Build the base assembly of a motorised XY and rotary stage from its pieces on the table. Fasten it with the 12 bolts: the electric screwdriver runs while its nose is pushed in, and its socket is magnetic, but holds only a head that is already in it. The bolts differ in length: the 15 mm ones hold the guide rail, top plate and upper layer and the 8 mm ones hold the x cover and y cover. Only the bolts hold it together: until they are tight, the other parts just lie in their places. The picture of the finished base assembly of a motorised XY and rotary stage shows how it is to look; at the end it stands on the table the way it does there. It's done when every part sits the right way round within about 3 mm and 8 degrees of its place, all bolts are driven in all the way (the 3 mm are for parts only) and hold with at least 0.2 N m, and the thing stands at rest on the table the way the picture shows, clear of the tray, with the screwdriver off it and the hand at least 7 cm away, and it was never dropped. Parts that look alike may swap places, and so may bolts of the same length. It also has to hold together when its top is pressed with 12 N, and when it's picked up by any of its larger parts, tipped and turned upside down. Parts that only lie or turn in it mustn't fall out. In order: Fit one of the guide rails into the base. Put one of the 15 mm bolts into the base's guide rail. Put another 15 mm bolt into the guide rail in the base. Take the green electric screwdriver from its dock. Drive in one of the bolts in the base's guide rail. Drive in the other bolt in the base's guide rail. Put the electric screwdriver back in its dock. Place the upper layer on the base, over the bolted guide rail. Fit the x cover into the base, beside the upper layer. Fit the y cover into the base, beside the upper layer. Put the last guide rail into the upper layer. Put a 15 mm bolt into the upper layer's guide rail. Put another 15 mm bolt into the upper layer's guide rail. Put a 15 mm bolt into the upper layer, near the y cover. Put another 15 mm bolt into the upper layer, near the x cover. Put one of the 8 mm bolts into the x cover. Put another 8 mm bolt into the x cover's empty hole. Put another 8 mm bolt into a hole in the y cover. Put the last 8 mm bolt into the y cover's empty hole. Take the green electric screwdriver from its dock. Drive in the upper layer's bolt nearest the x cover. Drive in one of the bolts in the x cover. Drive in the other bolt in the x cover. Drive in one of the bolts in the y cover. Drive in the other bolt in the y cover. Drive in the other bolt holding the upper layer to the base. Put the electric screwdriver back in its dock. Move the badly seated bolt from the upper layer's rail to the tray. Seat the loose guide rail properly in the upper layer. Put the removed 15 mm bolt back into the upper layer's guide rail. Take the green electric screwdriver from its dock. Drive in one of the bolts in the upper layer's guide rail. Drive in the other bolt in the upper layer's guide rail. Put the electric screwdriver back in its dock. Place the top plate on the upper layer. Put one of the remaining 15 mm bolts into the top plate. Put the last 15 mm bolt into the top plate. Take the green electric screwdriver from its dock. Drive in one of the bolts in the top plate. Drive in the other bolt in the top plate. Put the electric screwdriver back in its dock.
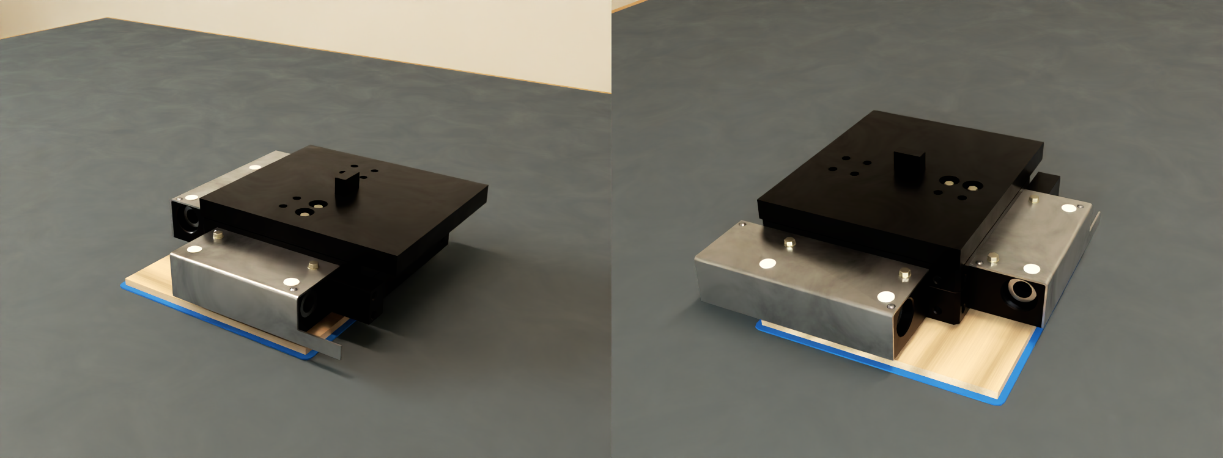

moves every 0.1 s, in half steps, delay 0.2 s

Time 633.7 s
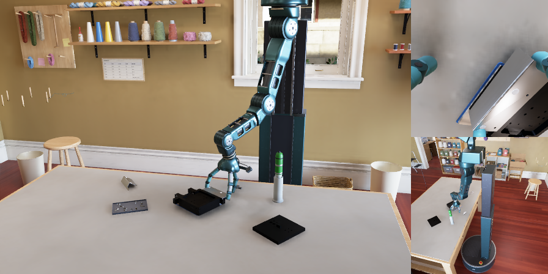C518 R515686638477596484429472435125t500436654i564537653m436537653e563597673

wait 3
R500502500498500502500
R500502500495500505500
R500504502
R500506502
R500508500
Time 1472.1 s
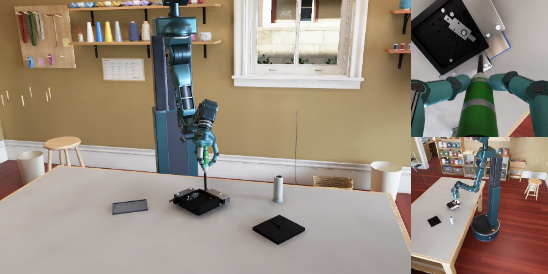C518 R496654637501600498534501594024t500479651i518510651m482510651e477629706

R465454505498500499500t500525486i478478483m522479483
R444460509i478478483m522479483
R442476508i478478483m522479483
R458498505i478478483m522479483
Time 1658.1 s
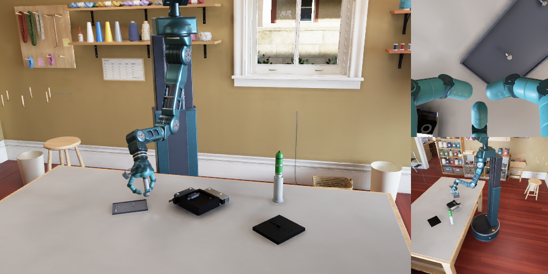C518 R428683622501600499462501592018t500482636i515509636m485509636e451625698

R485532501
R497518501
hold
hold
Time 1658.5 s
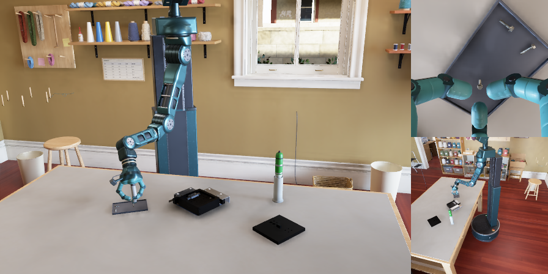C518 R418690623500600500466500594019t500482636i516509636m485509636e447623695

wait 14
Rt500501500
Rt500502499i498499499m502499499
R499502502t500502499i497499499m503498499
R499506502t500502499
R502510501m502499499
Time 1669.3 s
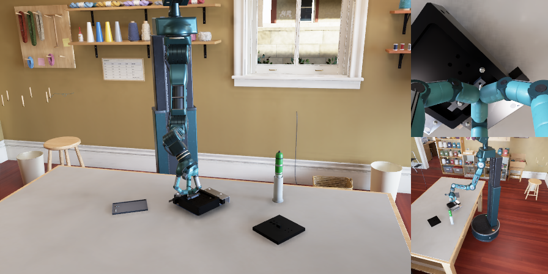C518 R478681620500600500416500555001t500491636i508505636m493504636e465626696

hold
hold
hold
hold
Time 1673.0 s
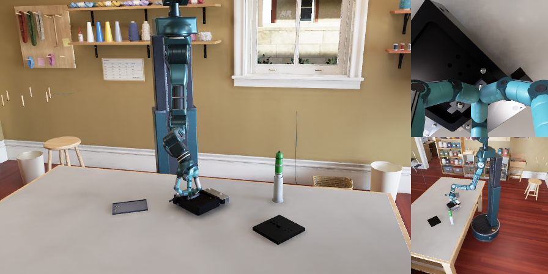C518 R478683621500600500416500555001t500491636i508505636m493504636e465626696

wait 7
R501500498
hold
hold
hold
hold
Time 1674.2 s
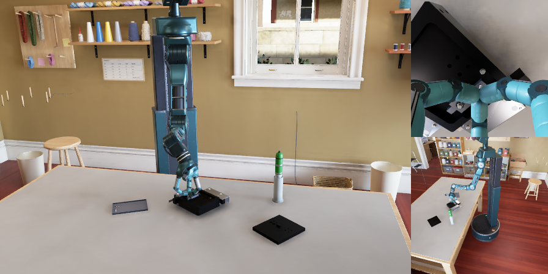C518 R478683621500600500416500555001t500491636i508505636m493504636e465626696

hold
hold
R500502500
R500506500
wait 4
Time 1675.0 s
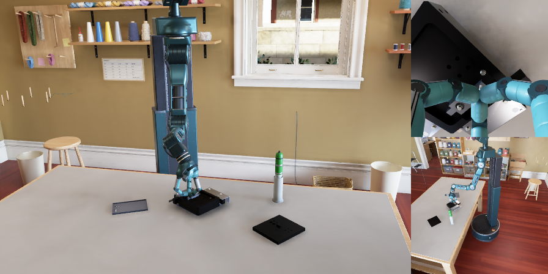C518 R478683621500600500416500555001t500491636i508505636m493504636e465626696

hold
hold
hold
hold
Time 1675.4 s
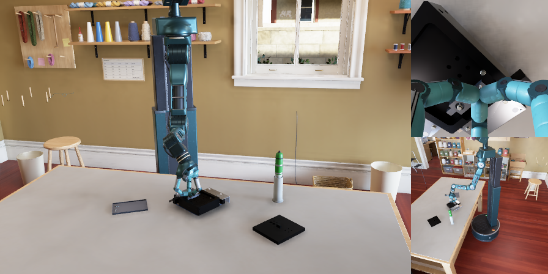C518 R478683621500600500416500555001t500491636i508505636m493504636e465626696

R500500500
R500496500
R500494500
hold
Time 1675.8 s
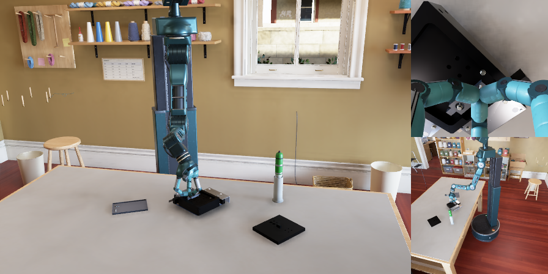C518 R478683621500600500416500555001t500491636i508505636m493504636e465626696

hold
R501500498
hold
hold
hold
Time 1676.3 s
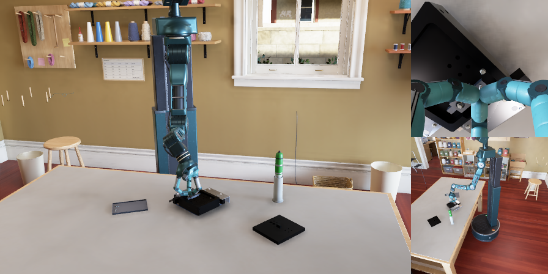C518 R478683620500600500416500555001t500491636i508505636m493504636e465626696

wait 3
R500502500
R500506500
R500506500
hold
Ri500499500
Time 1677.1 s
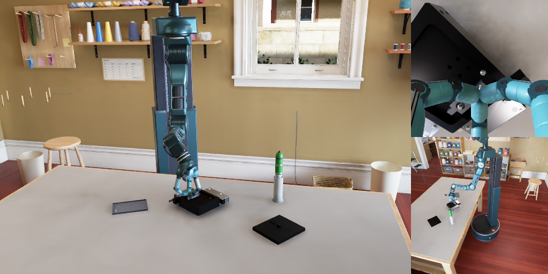C518 R478683620500600500416500555001t500491636i508505636m493504636e465626696

Ri500499500
Ri500499500
Ri500499500
R500502500i500499500
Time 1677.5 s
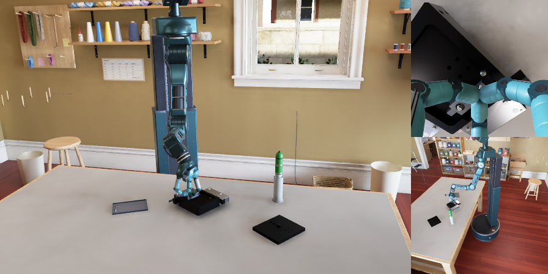C518 R478683620500600500416500555001t500491636i508505636m493504636e465626696

Ri500499500
Ri500499500
Ri500499500
Ri500499500
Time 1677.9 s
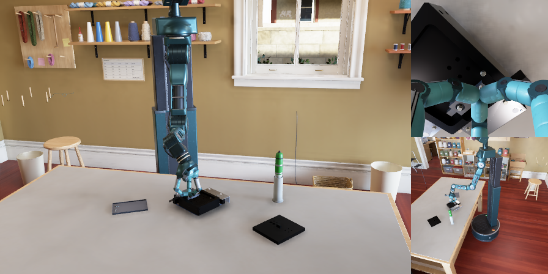C518 R478683620500600500416500555001t500491636i508505636m493504636e465626696

Ri500499500
Ri500499500
Ri500499500
Ri500499500
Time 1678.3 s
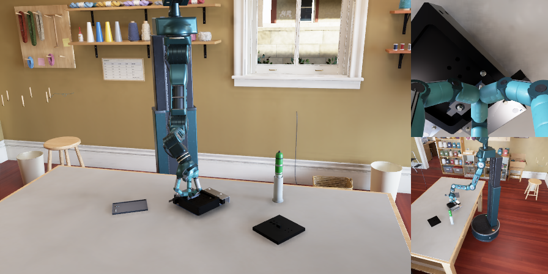C518 R478683620500600500416500555001t500491636i508505636m493504636e465626696

Ri500499500
R500500500i500499500
R500496500i500499500
R500494500i500499500
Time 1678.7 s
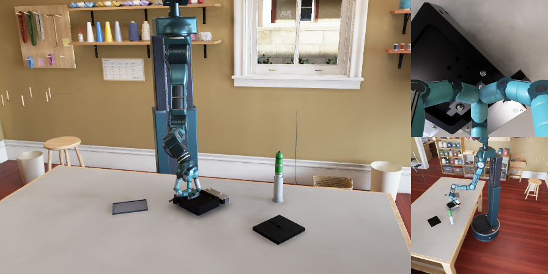C518 R478683620500600500416500555001t500491636i508505636m493504636e465626696

Ri499499500
R499498502
R499500504
hold
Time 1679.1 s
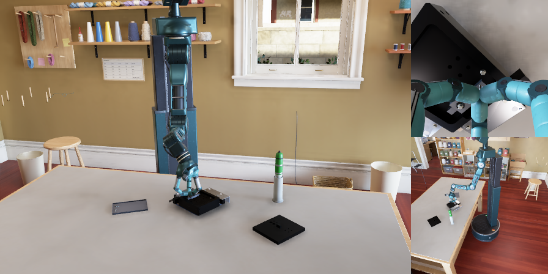C518 R478683620500600500416500555001t500491636i508505636m493504636e465626696

hold
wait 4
R500504500
R500506500
Ri500499499
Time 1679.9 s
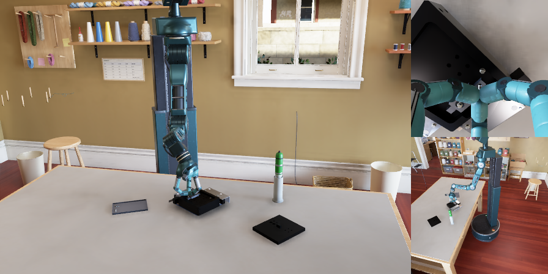C518 R478683621500600500416500555001t500491636i508504636m493504636e465626696

Ri500499499
Rt500501500
hold
hold
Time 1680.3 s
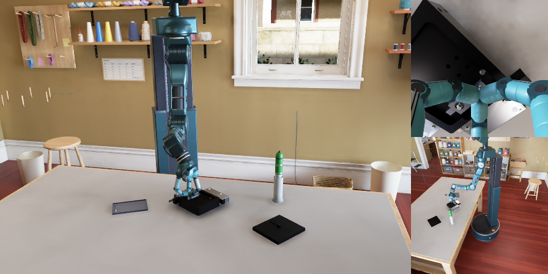C518 R478683621500600500416500555000t500491635i508504636m493504636e465626696

hold
R500502500
R500504500i499499500m501499499
hold
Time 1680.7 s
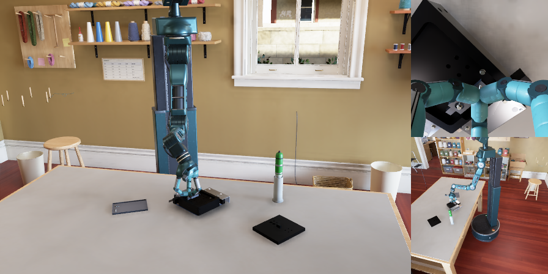C518 R478683621500600500416500555000t500492636i508505636m493504636e465626696

hold
hold
hold
hold
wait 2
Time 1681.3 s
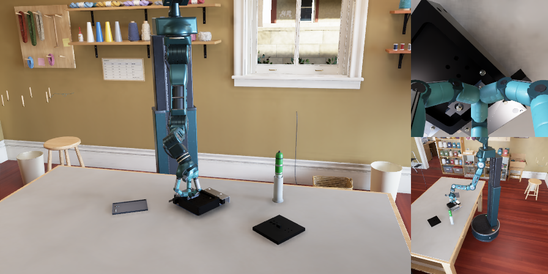C518 R478684621500600500416500555000t500492636i508504636m493504636e465626696

R500502500
R500504500
R499506497
hold
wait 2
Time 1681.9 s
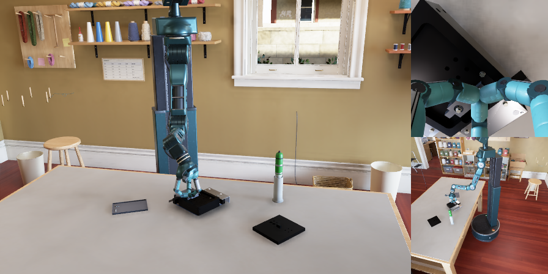C518 R477685621500600500416500555000t500492636i508504636m493504636e465626696

Rt500498501i501501500m499501500
Rt500496500i503502500m496502500
Rt500495501i504502501m495503501
Rm496502500
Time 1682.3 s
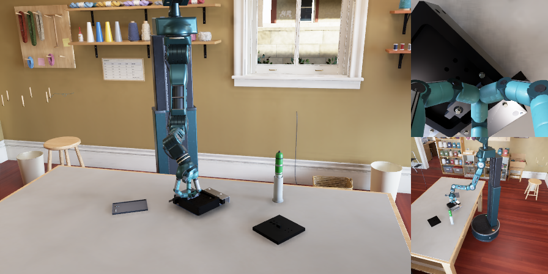C518 R477685620500600500416500555001t500491636i508505636m493504636e465626696

Rm498501500
Rt500499500i501501500m499501500
R500498500
R500492500t500498500i502501500m498501500
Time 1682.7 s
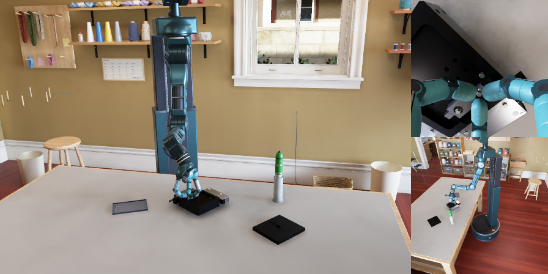C518 R477685620500600500416500555009t500487637i511506637m489507636e465626696

R500488500t500498500i502501500m498501500
R500486500t500496500i504502500m496502500
R500488500
R500490500
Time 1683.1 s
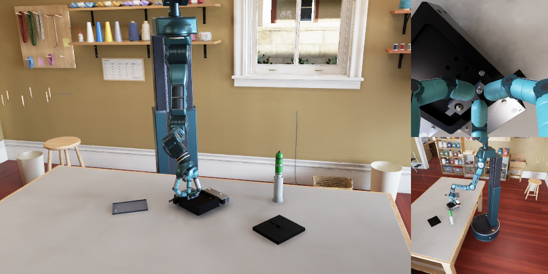C518 R477683620500600500416500555014t500485637i513508637m487508636e465626696

hold
hold
hold
hold
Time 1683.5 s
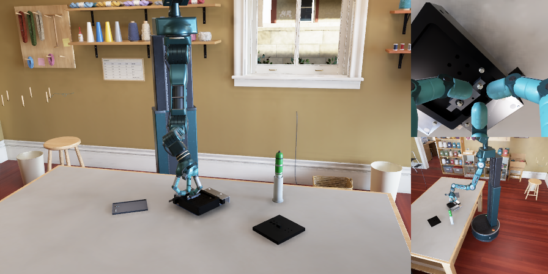C518 R477682620500600500416500555019t500482637i516509637m484509636e465626696

hold
hold
hold
hold
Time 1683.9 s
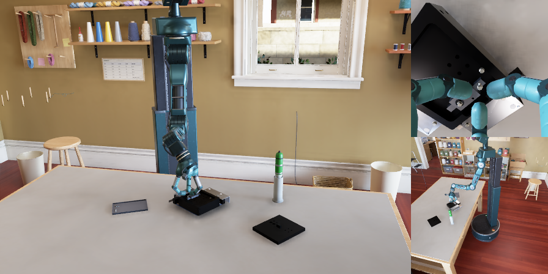C518 R477682620500600500416500555019t500482637i516509637m484509636e465626696

hold
hold
hold
hold
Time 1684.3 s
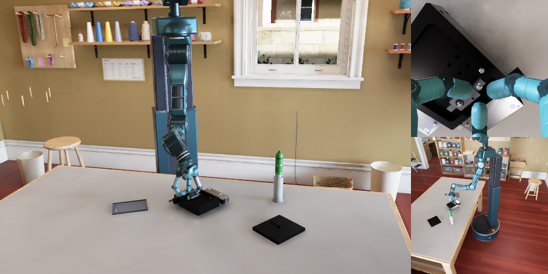C518 R477682620500600500416500555019t500482637i516509637m484509636e465626696

hold
hold
hold
hold
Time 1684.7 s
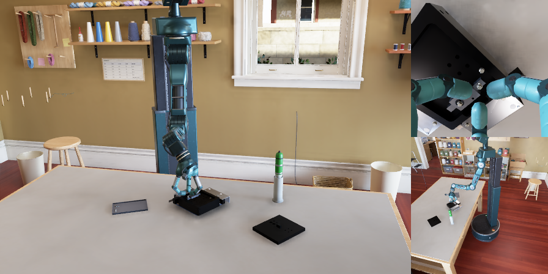C518 R477682620500600500416500555019t500482637i516509637m484509636e465626696

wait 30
R500496500
R500486500
R500480500
R500486500
R499494502
hold
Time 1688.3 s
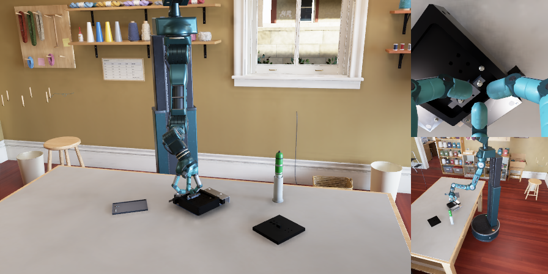C518 R477679620500600500416500555019t500482637i516509637m484509636e465626696

R500500500
hold
Rt500496503i503502503m497502503
Rt500482513i516509513m484509513
Rt500462517i537521518m463521518
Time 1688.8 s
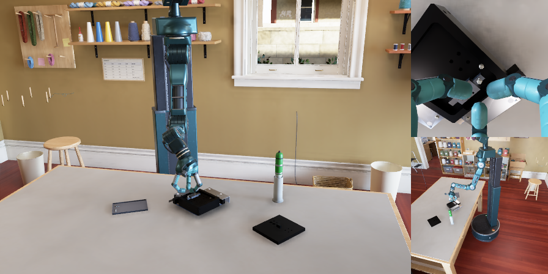C518 R477679621500600500416500555019t500482637i516509637m484509636e465626696

Rt500444512i545526513m455526513
Rt500454503i538522503m462522503
Rt500472497i525514497m475514497
hold
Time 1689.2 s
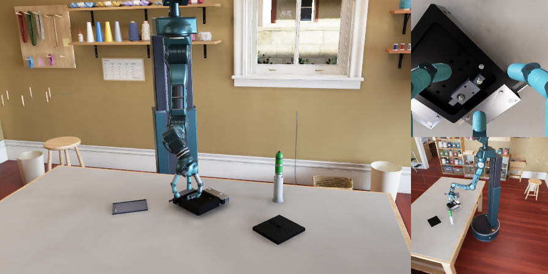C518 R477679620500600500416500555096t500443655i548528655m451528655e465626696

Rt500497499
hold
hold
hold
